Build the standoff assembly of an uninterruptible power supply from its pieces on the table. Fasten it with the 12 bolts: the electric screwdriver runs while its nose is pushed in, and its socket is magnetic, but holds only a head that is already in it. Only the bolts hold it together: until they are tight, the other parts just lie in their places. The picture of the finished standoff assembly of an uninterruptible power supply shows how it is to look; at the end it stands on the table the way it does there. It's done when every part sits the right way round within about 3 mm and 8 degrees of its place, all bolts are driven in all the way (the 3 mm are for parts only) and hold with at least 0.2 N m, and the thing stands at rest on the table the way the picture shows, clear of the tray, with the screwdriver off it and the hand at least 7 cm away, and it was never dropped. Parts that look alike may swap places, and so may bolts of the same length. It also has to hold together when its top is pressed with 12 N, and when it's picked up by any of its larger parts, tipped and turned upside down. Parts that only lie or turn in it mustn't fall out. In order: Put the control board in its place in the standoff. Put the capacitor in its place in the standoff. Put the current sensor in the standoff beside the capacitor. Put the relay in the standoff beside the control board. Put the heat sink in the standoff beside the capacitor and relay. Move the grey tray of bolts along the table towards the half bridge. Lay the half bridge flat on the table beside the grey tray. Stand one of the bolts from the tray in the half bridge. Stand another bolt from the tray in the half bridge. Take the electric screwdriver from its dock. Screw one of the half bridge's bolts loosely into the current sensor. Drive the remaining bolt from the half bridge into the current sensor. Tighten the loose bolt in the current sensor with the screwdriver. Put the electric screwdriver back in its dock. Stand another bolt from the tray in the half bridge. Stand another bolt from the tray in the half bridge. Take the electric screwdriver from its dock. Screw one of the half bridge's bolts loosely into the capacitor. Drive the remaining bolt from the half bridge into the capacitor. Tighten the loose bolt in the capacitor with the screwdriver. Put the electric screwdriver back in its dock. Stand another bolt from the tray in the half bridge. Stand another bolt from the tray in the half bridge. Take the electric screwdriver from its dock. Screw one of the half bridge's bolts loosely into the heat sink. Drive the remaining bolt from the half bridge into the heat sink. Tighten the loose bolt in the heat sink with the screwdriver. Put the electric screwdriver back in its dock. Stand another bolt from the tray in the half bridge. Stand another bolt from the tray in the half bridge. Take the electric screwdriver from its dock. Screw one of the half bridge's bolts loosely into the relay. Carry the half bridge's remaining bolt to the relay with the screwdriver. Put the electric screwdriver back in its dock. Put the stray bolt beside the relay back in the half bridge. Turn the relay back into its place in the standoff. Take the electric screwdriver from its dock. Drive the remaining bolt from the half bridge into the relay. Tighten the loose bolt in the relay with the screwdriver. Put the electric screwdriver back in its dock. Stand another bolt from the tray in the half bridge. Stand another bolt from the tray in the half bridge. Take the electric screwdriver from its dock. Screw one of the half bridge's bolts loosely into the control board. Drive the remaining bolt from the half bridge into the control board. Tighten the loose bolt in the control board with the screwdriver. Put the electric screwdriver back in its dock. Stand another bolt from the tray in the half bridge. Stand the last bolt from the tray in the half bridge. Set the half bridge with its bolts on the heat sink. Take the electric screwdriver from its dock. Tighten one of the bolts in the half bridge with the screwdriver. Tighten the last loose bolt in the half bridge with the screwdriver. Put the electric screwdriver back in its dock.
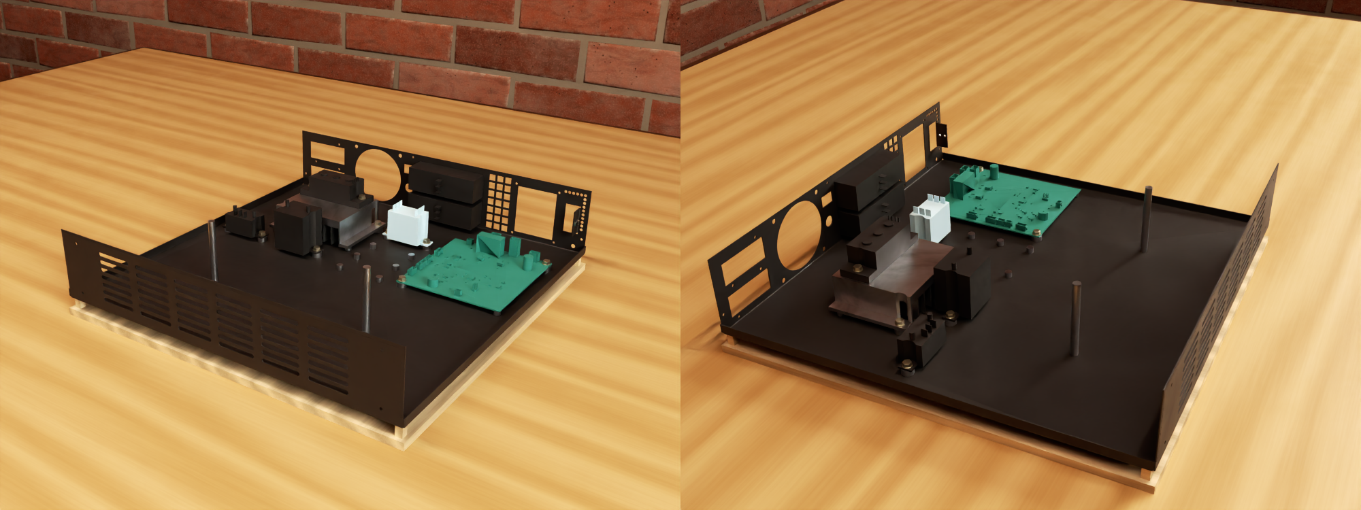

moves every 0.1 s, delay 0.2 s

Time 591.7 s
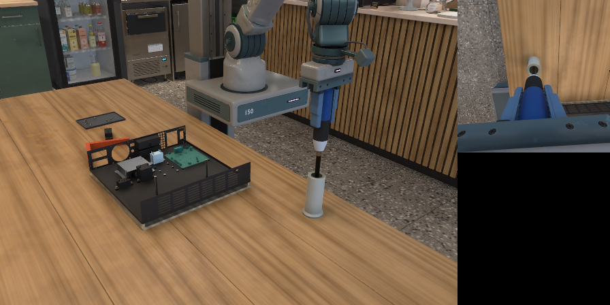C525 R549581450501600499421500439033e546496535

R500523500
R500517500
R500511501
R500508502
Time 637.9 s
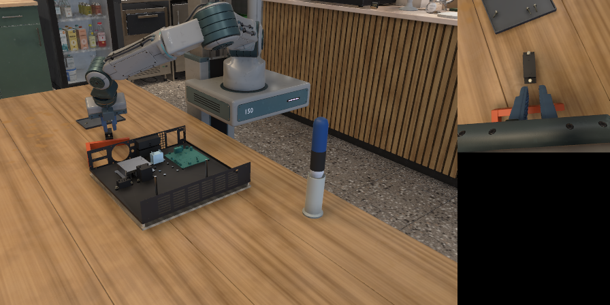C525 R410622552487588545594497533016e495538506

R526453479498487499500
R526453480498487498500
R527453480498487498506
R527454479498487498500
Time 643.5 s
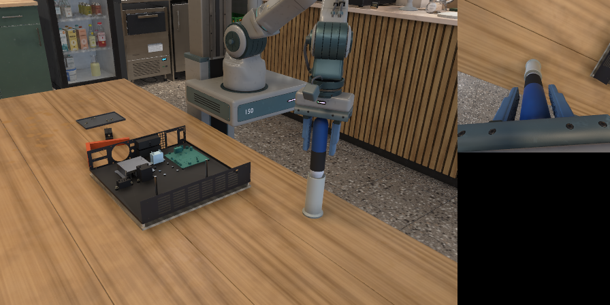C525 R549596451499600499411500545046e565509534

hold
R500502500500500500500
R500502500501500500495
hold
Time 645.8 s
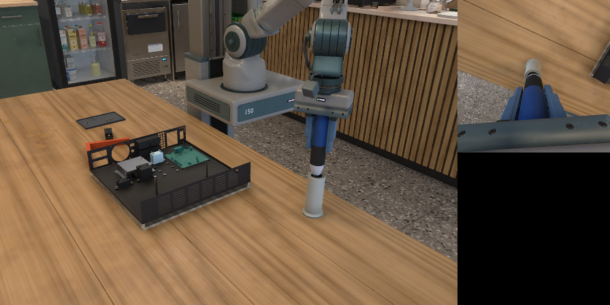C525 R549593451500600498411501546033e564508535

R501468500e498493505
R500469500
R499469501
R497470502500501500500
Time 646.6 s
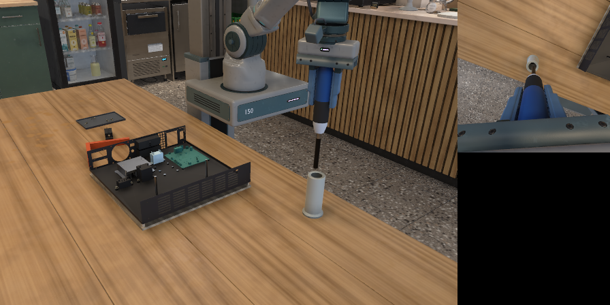C525 R548568452500600498411500546033e560500539

R462498529500508500500e493482519
R457503531500509500500
R455504531500510500500
R453503531501510500500
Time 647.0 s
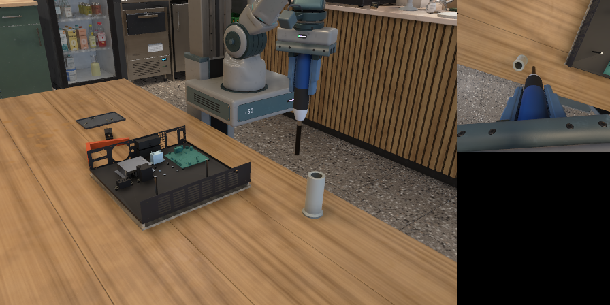C525 R537565460500600498415501553033e557493545

R452503532501510500500
R453502533500510501500e487486513
R454501534500510501500
R456500534500509500500
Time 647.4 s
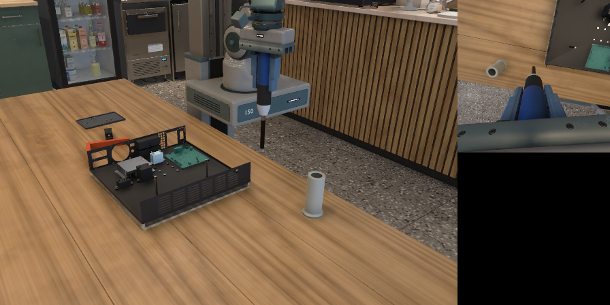C525 R518567473500600499424501565033e552486552

R455499533501509500500
R454499532501510500500e485491507
R454499531500510500500
R454499531500510500500
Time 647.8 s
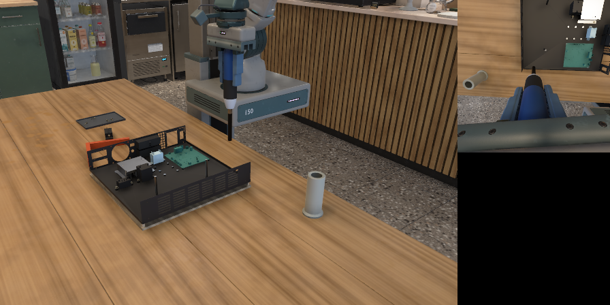C525 R500567487499600499433501574033e545481557

R454500531500510500500
R454501531500510501500e484497498
R454501532500509501500
R453500533501509500500
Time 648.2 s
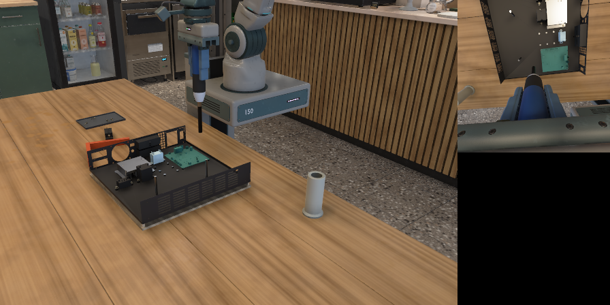C525 R481568500500600499445501583033e538477559

R453500534501510500500
R454500533500510500500
R456499533500510500500e479501492
R455500533500510500500
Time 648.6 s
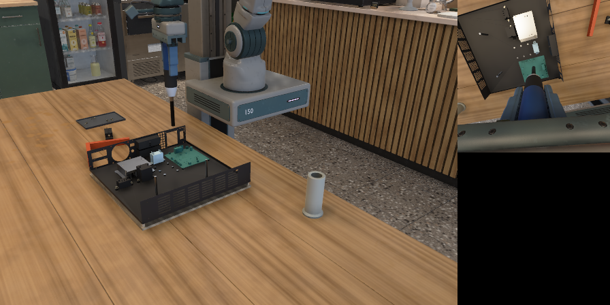C525 R462568513499600499456500590033e530476558

R455502533500510501500
R455506533500509501500
R456508532500509500500
R455512530500509500500e466513480
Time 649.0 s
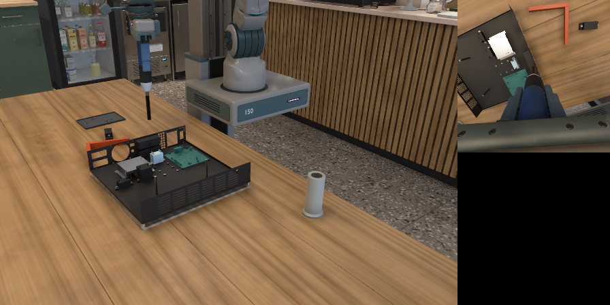C525 R443569526499600499469500595033e520477554

R455514530500509500500
R455516531500509501500
R456516532500509501500
R462517528500508500500
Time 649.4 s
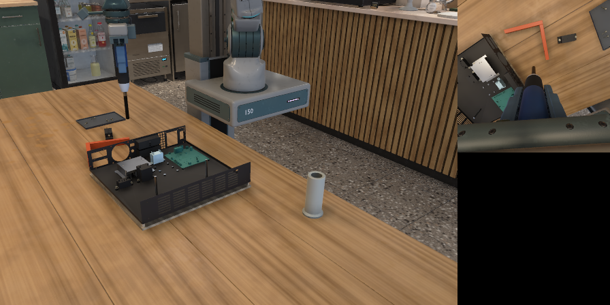C525 R425574539500600499482500598033e506482547

R470518522500507500500
R482519513
R492519507500502501500
R498516502
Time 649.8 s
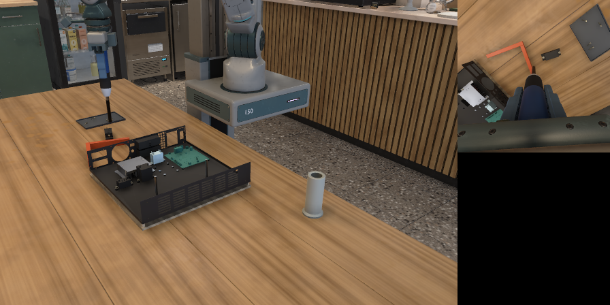C525 R409581551500600499493501600033e490488543

R500511500
R501505500
R501501500
hold
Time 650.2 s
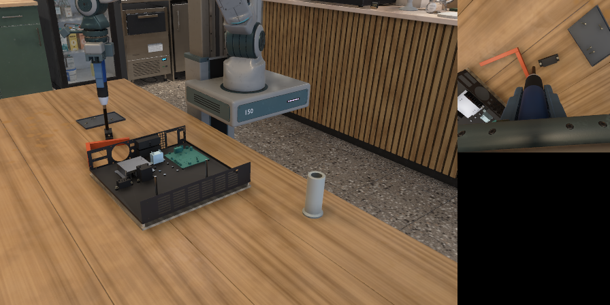C525 R407588552499600499495501600033e486491541

hold
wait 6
R500499501
R499500502
R497501504e497504496
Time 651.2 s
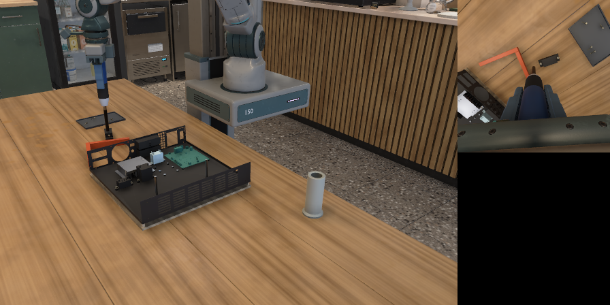C525 R407589552499600500495500600033e486491541

R494503507
R492505510
R493507511
R495507508
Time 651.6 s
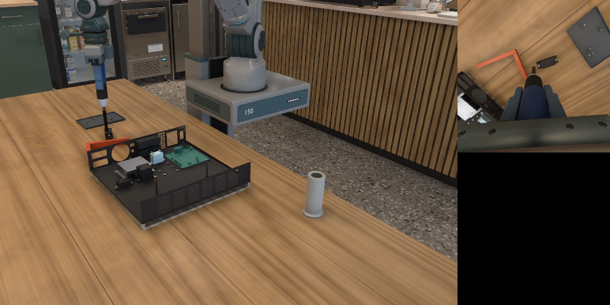C525 R405590554499600500495500600033e484492540

R498506503
R499505501
R501505501
R501505501
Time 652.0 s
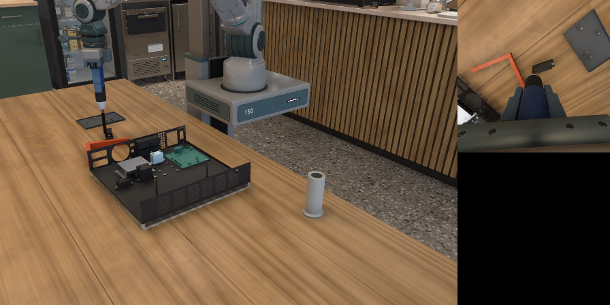C525 R404593557499600500495500600033e480494540

R502503500
R502500501
R503498501
R504498501
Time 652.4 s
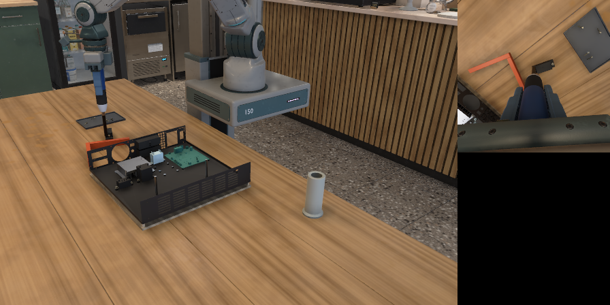C525 R404595557499600500495500600033e480494540

R503497500
R502495500
R502496501
R504498502
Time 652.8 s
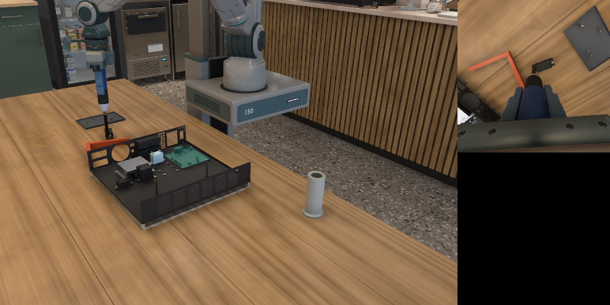C525 R405595557499600500495500600033e481494540

R504501502
R502502501
R501502501
R502501501
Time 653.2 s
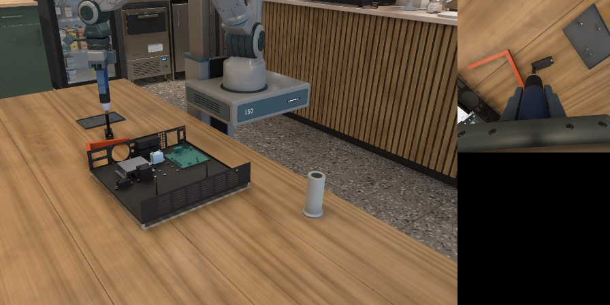C525 R406595558499600500495500600033e482493541

hold
hold
hold
hold
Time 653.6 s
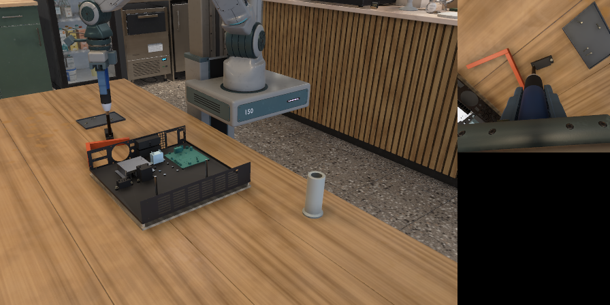C525 R407595558499600500495500600033e482493541

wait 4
R500499500
R500498500500498500500
R499497499500492500500
R498498499500486500500
R498499500500487500500
R499500500500493500500
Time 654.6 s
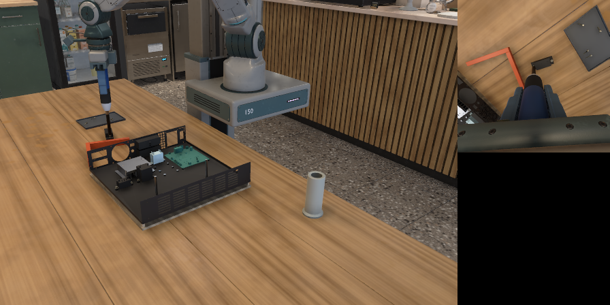C525 R407595558499600500488500599033e482492541

R501500500
R502501500
hold
hold
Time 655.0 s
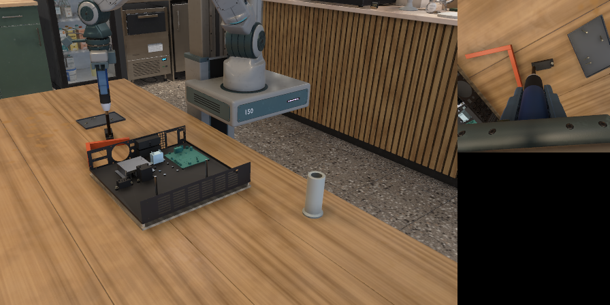C525 R406595558499600500479500598033e481492543

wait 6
R500500500
R500498500500499500500
R499497499500495500500
R498498499500488500500
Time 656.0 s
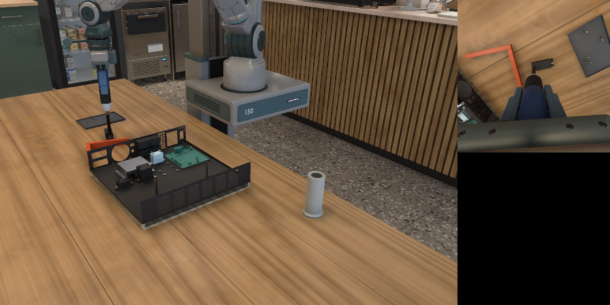C525 R407595558499600500479500598033e481491543

R498499500500485500500
R499500501500490500500
hold
R502500500
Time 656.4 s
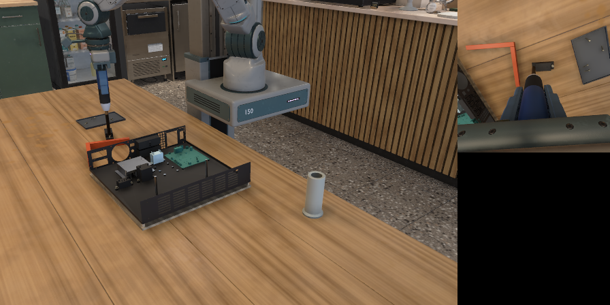C525 R406595558499600500464500593033e481491544

hold
hold
hold
hold
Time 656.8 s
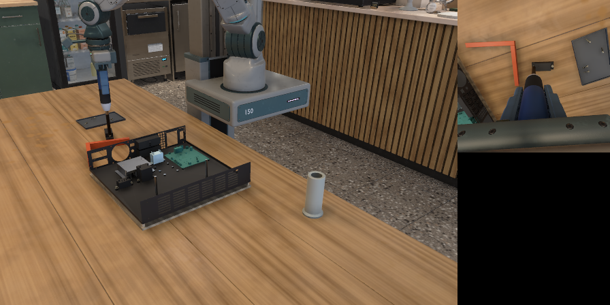C525 R406595558499600500463500593033e481490545

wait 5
R500498500500499500500
R500497500500497500500
R499497500500490500500
R498498500500485500500
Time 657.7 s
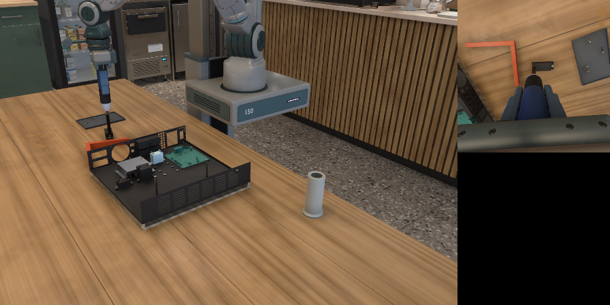C525 R406595558499600500463500593033e481490545

R498500500500488500500
R499501500
R501501501
R502500501
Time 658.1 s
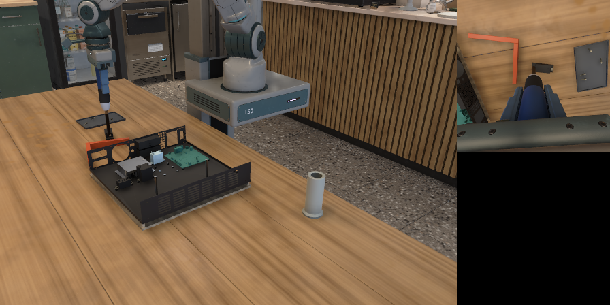C525 R406595558499600500450500586033e480489547

R502500500
R501500500
hold
hold
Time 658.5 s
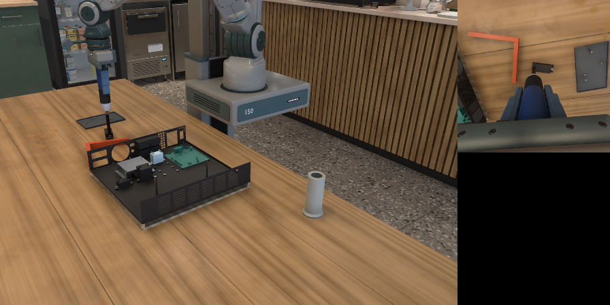C525 R406595558499600500448500586033e480489547

hold
hold
hold
hold
R500499500500499500500
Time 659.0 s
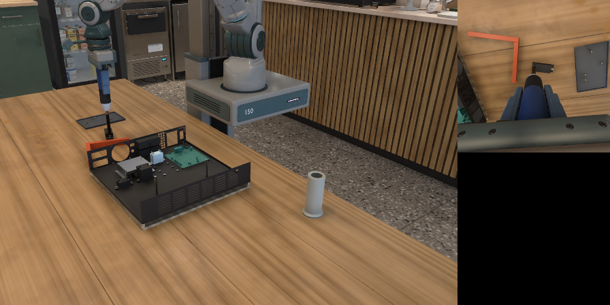C525 R406595558499600500448500586033e480489547

R500498500500498500500
R499497500500492500500
R498497500500485500500
R498499500500487500500
R500501500499493500500
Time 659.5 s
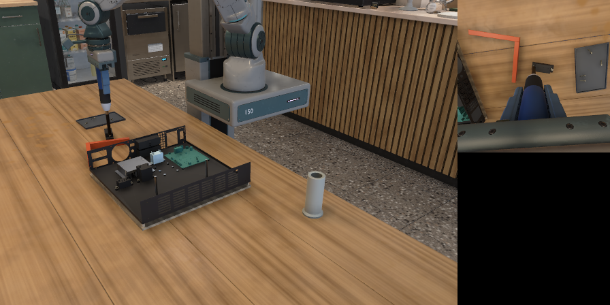C525 R406595558499600500444500583033e480489547

R502501500e501501498
R503500501500500500500
hold
hold
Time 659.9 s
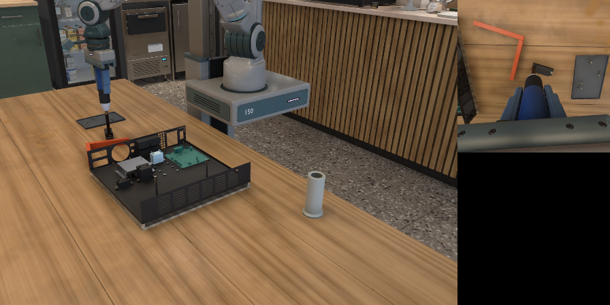C525 R406595558499600499434500575033e480488549

hold
hold
hold
hold
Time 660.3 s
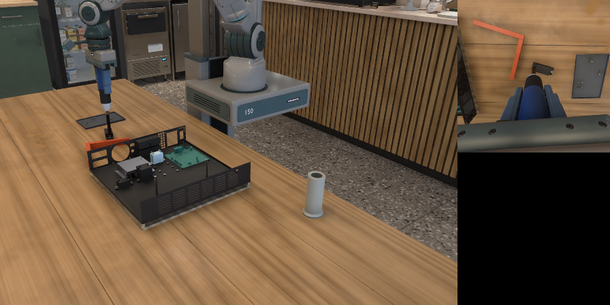C525 R406595558499600500435500576033e480488548

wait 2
R500499500
R499497500500499500500
R499497500500494500500
R498498500500486500500
R498499500500485500500
R499500500
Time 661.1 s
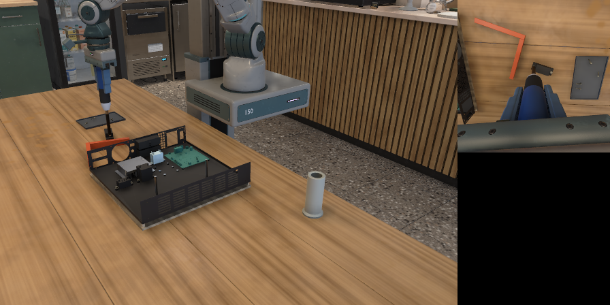C525 R406595558499600500430500572033e480488548

R501501500
R502501500
R502500500
hold
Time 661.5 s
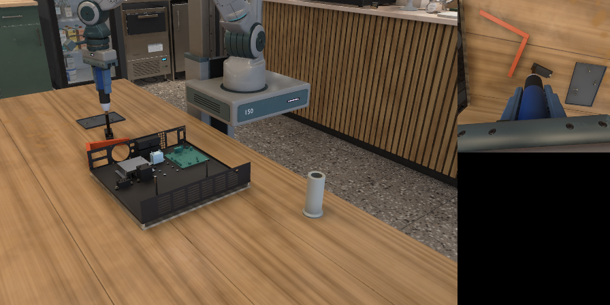C525 R406595558500600500423500564033e479488550

hold
hold
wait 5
R499498500500499501500
R499497500500496501500
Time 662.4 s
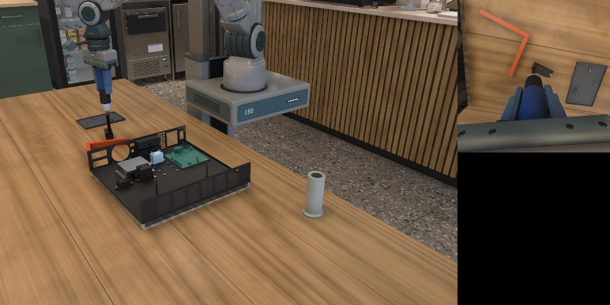C525 R406595558499600500423500564033e480488550

R498497500500490500500
R498499500500485500500
R498500500500488500500
R501501500
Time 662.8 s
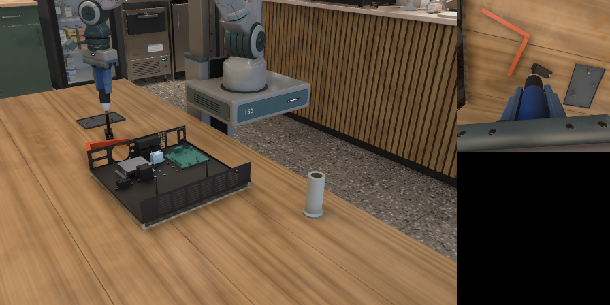C525 R406595558499600500419499559033e479487550

hold
R503500500
hold
hold
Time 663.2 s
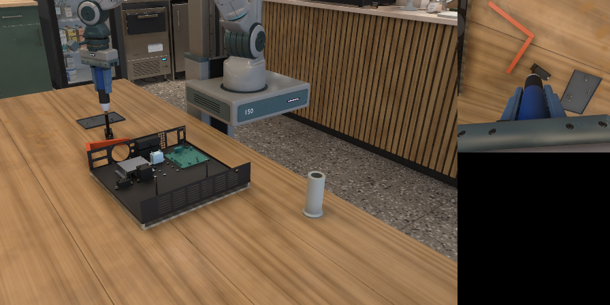C525 R405595558499600500414499550033e479487552

R500500500
hold
hold
hold
hold
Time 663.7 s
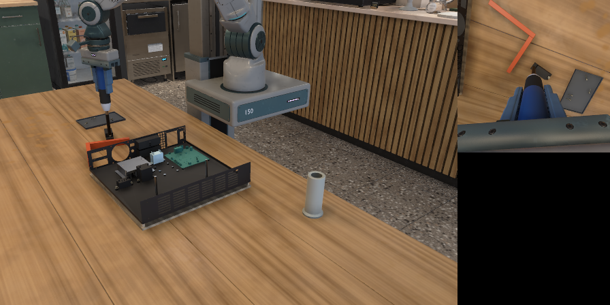C525 R406595558499600500414499550033e479487552

hold
R500499500
R499498501500499500500
R498497501500494500500
R498498500500486500500
R499499499499485500500
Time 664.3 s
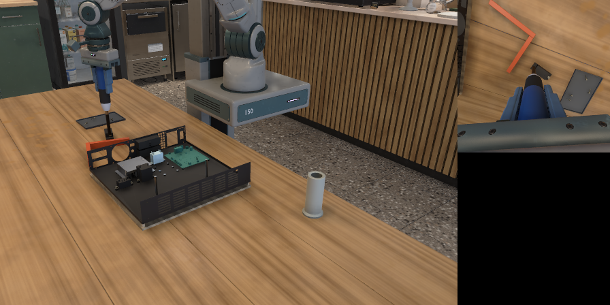C525 R406595558499600500413499549033e479487552

R500500500
R501500501500498500500
R502501500
R502501500
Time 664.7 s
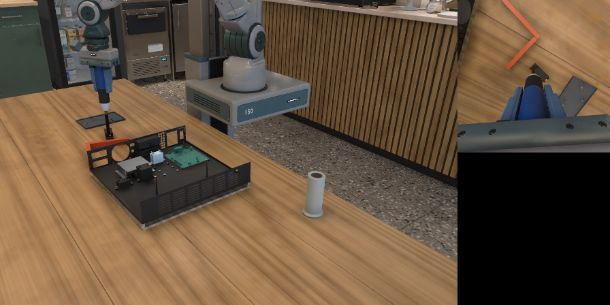C525 R405595558499600499407500536033e478486554

hold
hold
hold
hold
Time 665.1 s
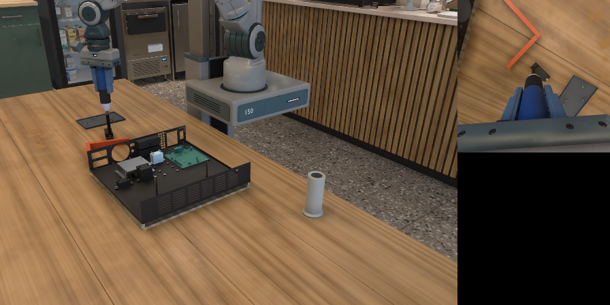C525 R406595558500600500407500536033e478486553

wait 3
R500499500
R500498500500499501500
R499497500500495501500
R498497500500488500500
R498499500500485500500
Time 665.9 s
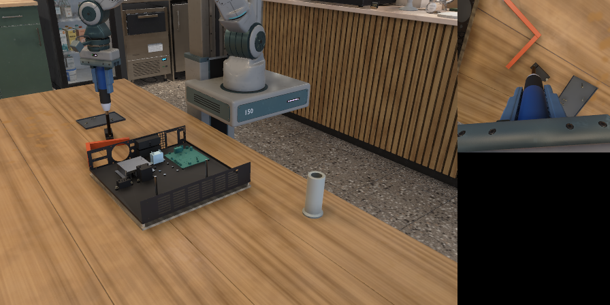C525 R406595558499600500406499534033e479486554

R499500500500490500500
R501501500
R502501500
R502501500
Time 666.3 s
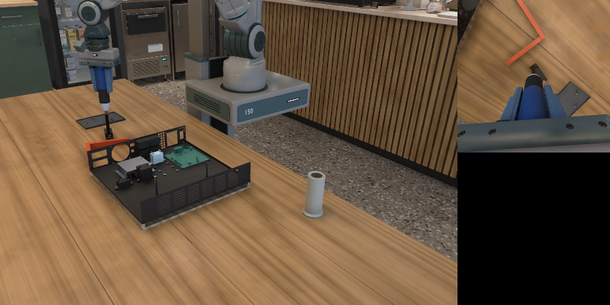C525 R405595558499600500402499520033e478485555

hold
hold
hold
hold
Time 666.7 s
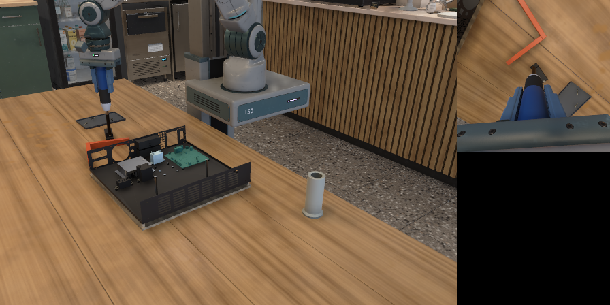C525 R406595558499600500402499520033e478485555

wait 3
R500499500
R500497500
R501494500
R501489500499502500500
R500486499500506500500
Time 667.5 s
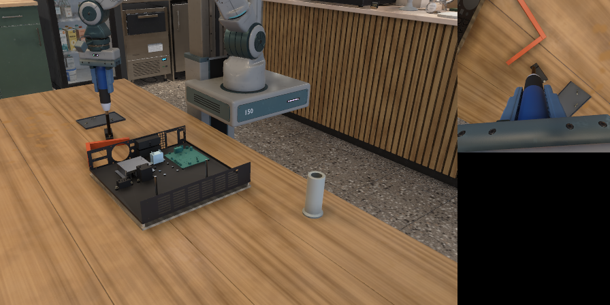C525 R406595558499600500402499520033e478485555

R500487497500516500500
R501490495500527500500
R501493494500535500500e507505485
R500494494500540500500
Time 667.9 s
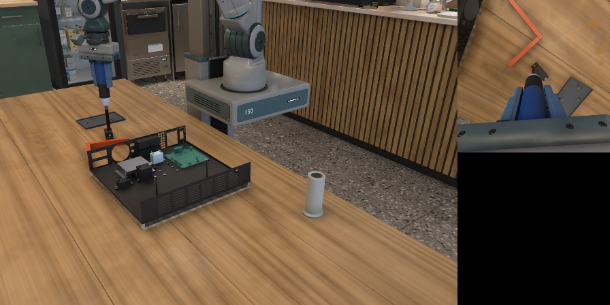C525 R406590557499600499406499534033e481484556

R500495493500542500500
R501495493500542500500
R501495493500541500500
R501496493500537500500e507509482
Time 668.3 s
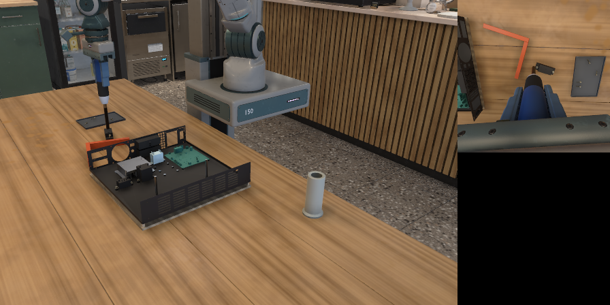C525 R406588555499600500433500575033e483486549

R501496495500528500500
R501497497500518500500
R501498499500509500500
hold
